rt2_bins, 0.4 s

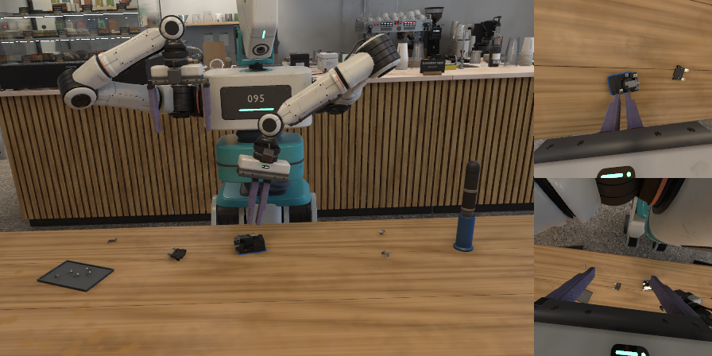R 231 -200 301, 0 0 -100, 0 100 0, 128. L 347 -8 71, 8 -21 -97, 19 -96 22, 12. Base. Camera 1406 72 552, -94 -4 -33, -3 100 -4

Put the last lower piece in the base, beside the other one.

0 128 128 128 128 128 128 0 137 160 141 131 135 143 221 128 128 128
